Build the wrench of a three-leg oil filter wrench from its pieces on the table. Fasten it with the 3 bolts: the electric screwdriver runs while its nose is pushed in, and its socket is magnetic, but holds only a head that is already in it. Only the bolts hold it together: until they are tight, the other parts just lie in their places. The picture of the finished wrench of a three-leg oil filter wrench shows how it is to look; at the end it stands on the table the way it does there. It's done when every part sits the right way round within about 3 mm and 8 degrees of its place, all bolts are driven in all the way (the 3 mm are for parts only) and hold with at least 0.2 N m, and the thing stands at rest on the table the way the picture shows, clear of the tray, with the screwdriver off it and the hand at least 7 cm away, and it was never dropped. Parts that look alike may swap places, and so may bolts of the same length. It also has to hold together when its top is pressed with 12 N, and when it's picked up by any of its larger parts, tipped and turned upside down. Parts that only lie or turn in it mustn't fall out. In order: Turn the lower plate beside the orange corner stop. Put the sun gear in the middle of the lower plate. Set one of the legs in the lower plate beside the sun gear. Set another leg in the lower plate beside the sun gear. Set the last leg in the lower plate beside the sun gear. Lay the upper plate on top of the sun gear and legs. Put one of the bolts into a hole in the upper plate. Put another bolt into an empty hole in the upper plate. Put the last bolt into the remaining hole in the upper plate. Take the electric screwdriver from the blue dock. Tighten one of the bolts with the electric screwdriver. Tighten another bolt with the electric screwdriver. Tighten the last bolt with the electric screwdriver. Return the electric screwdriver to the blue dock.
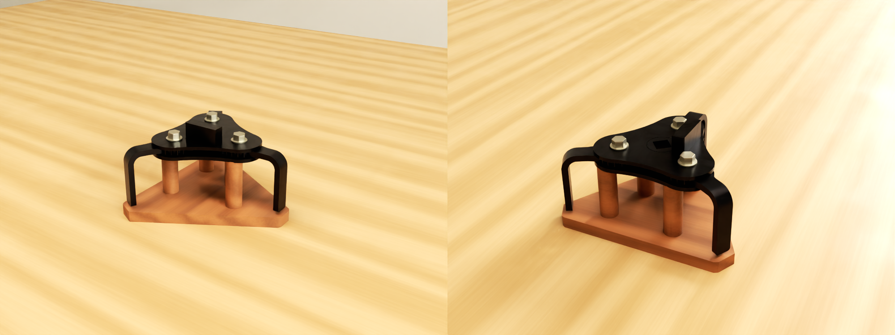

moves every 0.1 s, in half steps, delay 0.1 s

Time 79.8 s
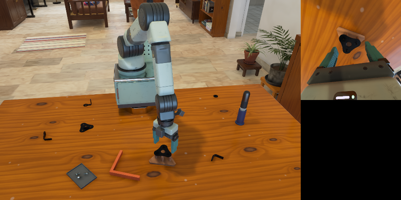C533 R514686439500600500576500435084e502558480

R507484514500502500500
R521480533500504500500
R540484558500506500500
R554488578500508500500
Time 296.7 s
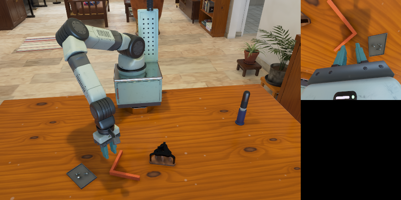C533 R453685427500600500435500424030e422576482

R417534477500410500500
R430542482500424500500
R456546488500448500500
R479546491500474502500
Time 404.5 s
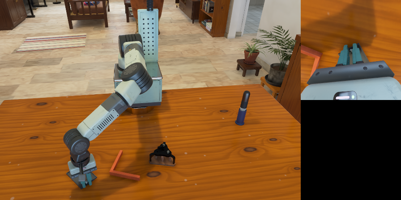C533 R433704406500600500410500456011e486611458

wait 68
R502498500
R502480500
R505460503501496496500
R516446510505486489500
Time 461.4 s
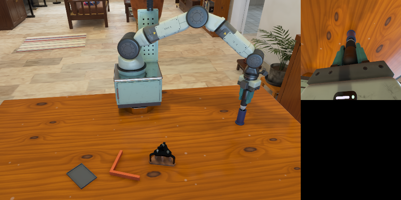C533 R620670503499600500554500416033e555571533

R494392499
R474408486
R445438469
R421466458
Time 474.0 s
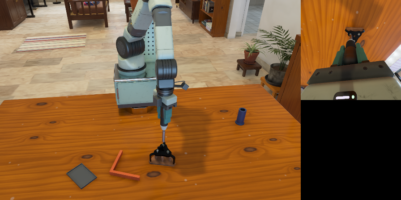C533 R513654446499600500554501416033e505538503

R500516502
R500514502
R500510500
R500508500
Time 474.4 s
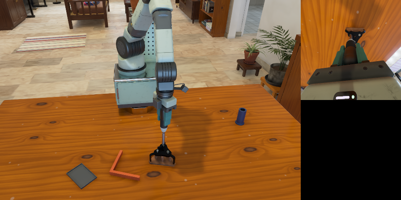C533 R513657446499600500554501416033e506539501

R500506500
R500506500
R498504500
R498504500
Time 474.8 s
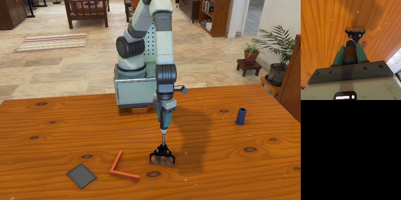C533 R513659446499600500554501416033e506540500

hold
R500502500
R502500500
hold
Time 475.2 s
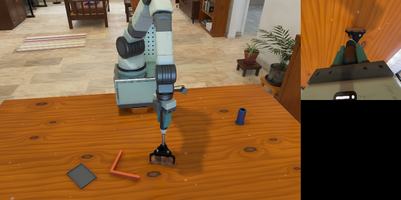C533 R512659446499600501555501416033e506540500

R504502499
R504500499
hold
hold
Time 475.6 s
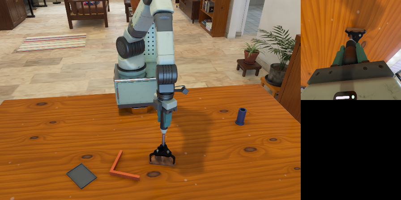C533 R513659446498600501554502416033e507540500

hold
hold
hold
R502502500
R502506500
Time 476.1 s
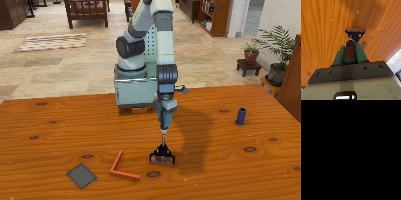C533 R513659446498600501554501416033e507540500

R502508500
R502508500
R502508498
hold
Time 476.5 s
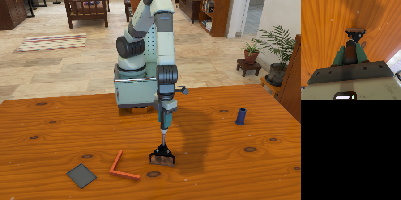C533 R513660446498600501554502416033e507540500

hold
R502508500
hold
R502510500
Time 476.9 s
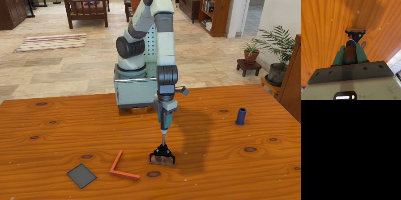C533 R513660446498600501554502416033e507541500

hold
R502508500
hold
hold
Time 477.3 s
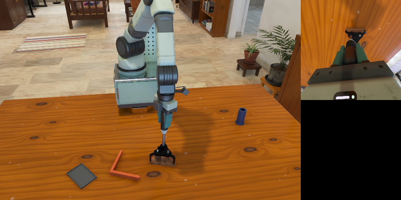C533 R513660446498600501554502416033e508541500

R502506500
hold
hold
hold
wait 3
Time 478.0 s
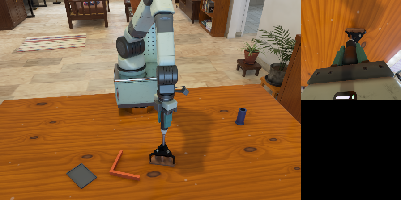C533 R513660446498600501554502416033e507541500

hold
R500504500
R500498500
R502496500
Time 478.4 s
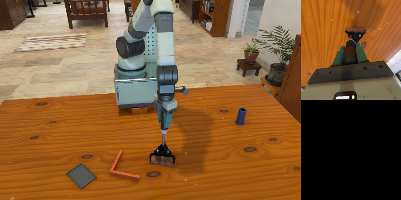C533 R513660446498600501554502416033e507541500

R502496498
R502498498
hold
hold
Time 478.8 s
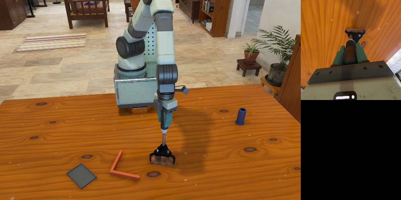C533 R513659446499600500555501416033e507540500

hold
R498498500
hold
hold
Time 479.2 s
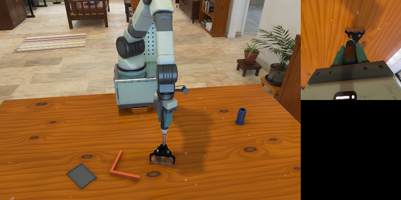C533 R513659446499600500555501416033e507540500

R500500502
hold
R502500502
hold
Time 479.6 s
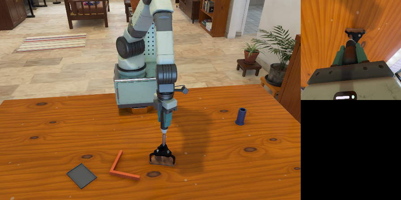C533 R513659446499600500554501416033e507540501

R502500498
hold
hold
R500498500
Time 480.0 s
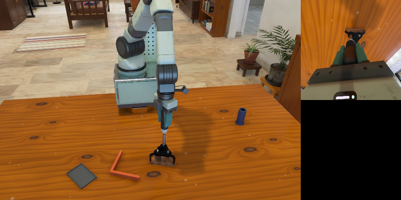C533 R513659446499600500555501416033e507540501

hold
hold
hold
hold
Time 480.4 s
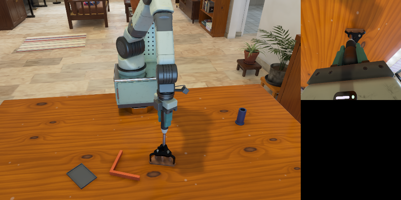C533 R513659446499600500554501416033e507540501

Re488498497
R498500500
R498506502
R500510502
R500514502
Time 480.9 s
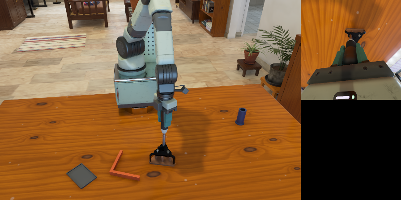C533 R513659446499600500554501416033e505540500

hold
R500506500
hold
R500508500
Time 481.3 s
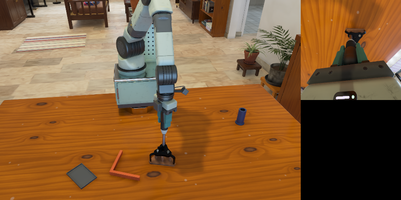C533 R513660446499600500554501416033e505540499

R500510502
R500510502
hold
hold
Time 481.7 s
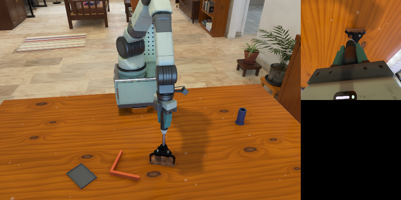C533 R513660446499600500554501416033e505540499

hold
hold
R500508500
hold
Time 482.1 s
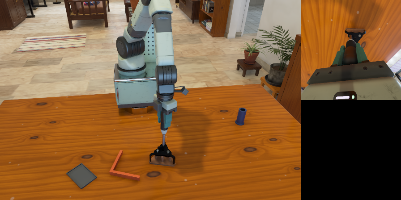C533 R513660446499600500554501416033e505540499

hold
hold
hold
hold
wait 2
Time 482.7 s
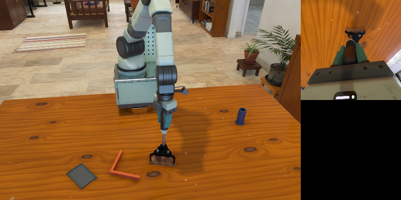C533 R513660446499600500554501416033e505540499

hold
hold
hold
hold
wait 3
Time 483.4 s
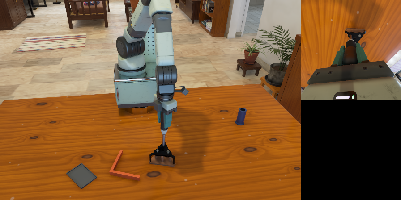C533 R513660446499600500554501416033e505540499

hold
hold
hold
hold
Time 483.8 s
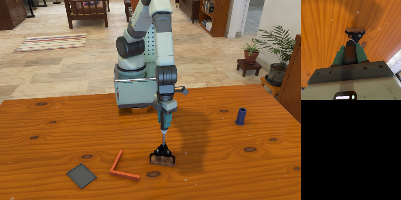C533 R513660446499600500554501416033e505540499

hold
hold
hold
hold
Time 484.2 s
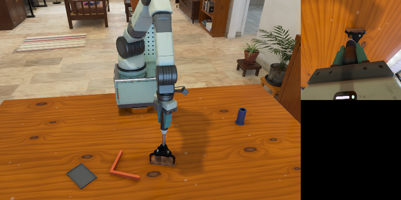C533 R513660446499600500554501416033e505540499

hold
hold
hold
hold
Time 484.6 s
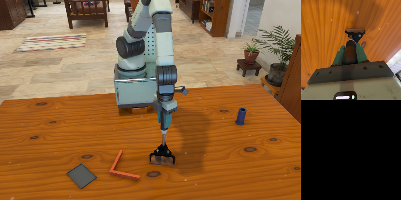C533 R513660446499600500554501416033e505540499

hold
hold
hold
hold
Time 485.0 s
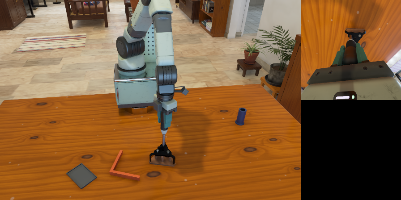C533 R513660446499600500554501416033e505540499

hold
hold
hold
hold
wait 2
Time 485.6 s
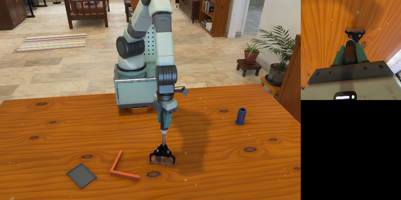C533 R513660446499600500554501416033e505540499

hold
hold
hold
hold
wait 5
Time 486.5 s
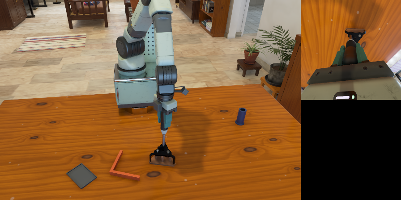C533 R513660446499600500554501416033e505540499

hold
hold
hold
hold
hold
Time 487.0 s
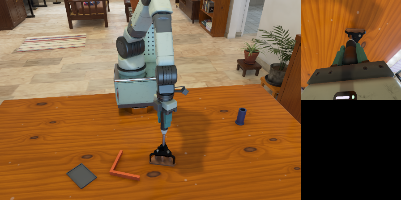C533 R513660446499600500554501416033e505540499

hold
hold
hold
hold
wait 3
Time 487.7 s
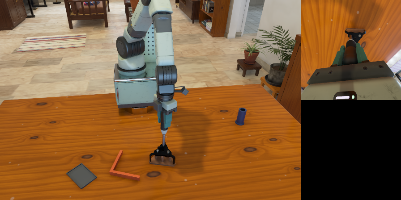C533 R513660446499600500554501416033e505540499

hold
hold
hold
hold
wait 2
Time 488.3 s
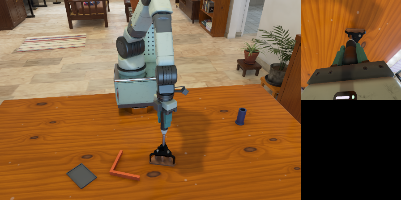C533 R513660446499600500554501416033e505540499

hold
hold
hold
hold
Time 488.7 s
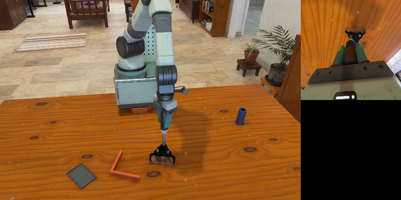C533 R513660446499600500554501416033e505540499

hold
hold
hold
hold
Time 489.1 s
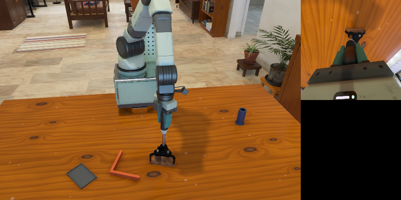C533 R513660446499600500554501416033e505540499

hold
hold
R500504502
R500498502
R500496502
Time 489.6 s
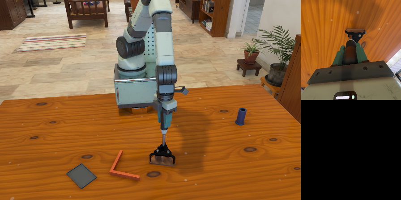C533 R513660446499600500554501416033e505540499

R502496500
hold
hold
R500500500
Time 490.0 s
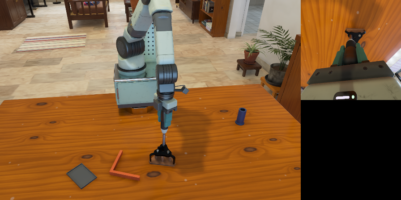C533 R513659446499600500554501416033e505540500

hold
R498500498
R498500500
R498498502
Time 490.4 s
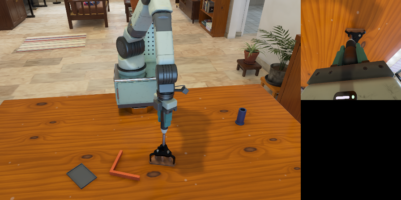C533 R513659446499600501554501416033e505540500

hold
R502498502
hold
R502500500
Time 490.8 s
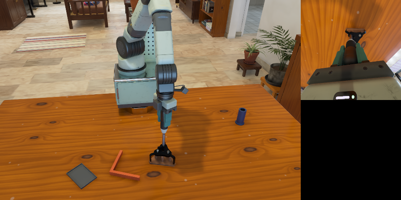C533 R513659447499600500554501416033e505539500

R502500498
hold
R500500498
hold
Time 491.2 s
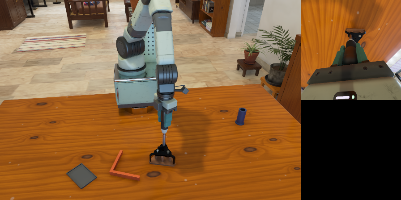C533 R513660447499600500554501416033e505540500

R498498500
hold
hold
hold
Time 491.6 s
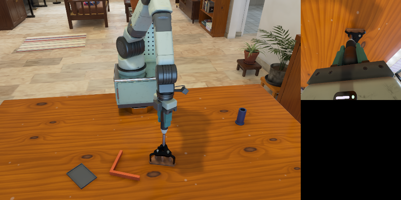C533 R513660446499600500554501416033e505540500

hold
R500500500
R502506500
R502512500
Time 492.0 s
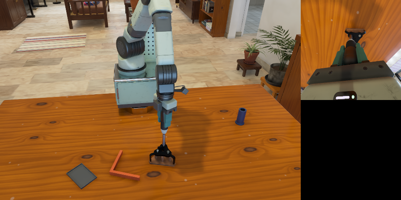C533 R513660446499600500554501416033e505540500

R500514502
R500512502
R500508502
hold
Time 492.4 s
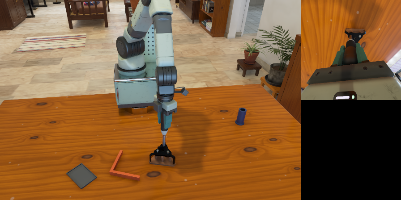C533 R513661446499600500554500416033e506541499

R500508502
R500510502
hold
hold
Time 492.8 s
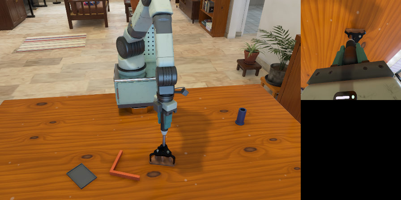C533 R513662446499600500555500416033e506541499

hold
R500508502
hold
hold
